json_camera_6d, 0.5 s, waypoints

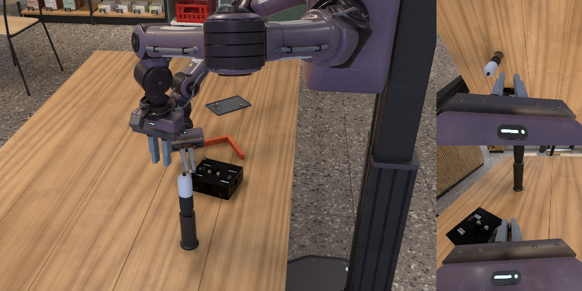R -81 67 1449, 20 86 -46, -98 14 -17, 8. L -131 31 1162, 2 84 54, -90 -22 38, 20. Base. Camera 896, -3 -84 -53
{"right": {"position": [-0.081, 0.067, 1.449], "rotation": [0.083, -0.483, -0.872, -0.975, 0.140, -0.170], "gripper": 0.008}, "left": {"position": [-0.131, 0.031, 1.162], "rotation": [-0.434, 0.494, -0.754, -0.901, -0.215, 0.378], "gripper": 0.020}, "base": [0.000, 0.000, 0.000]}

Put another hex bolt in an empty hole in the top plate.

{"right": {"position": [-0.082, 0.068, 1.454], "rotation": [0.072, -0.549, -0.833, -0.975, 0.137, -0.174], "gripper": 0.000}, "left": {"position": [-0.131, 0.031, 1.162], "rotation": [-0.429, 0.493, -0.757, -0.903, -0.209, 0.375], "gripper": 0.020}, "base": [0.000, 0.000, 0.000]}
